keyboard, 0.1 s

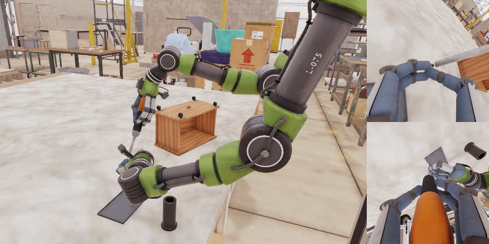R -142 322 857, -25 89 -38, 64 -15 -75, 19, tips 0 -17 144, 12 21 146, -12 16 146. L -174 460 801, -48 42 77, 59 -49 64, 0, tips 0 3 128, 12 -3 130, -12 -5 130. Base. Camera 565, 1 35 94, 100 -4 0

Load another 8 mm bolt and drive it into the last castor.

R> f1 x15
